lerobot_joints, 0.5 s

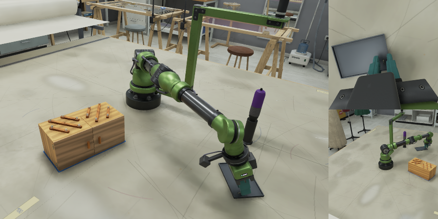R joints -43 79 54 31 -58 85 -87, 295 572 793, -23 31 -92, 80 59 0, 19. Camera 879 607 1348, -75 -42 -51, -52 85 6
{"j1.pos": -43.2, "j2.pos": 78.9, "j3.pos": 54.0, "j4.pos": 31.1, "j5.pos": -58.0, "j6.pos": 84.7, "j7.pos": -87.4, "grip.pos": 20}

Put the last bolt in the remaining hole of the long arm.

{"j1.pos": -42.6, "j2.pos": 79.1, "j3.pos": 54.1, "j4.pos": 32.3, "j5.pos": -57.8, "j6.pos": 83.9, "j7.pos": -87.5, "grip.pos": 12}
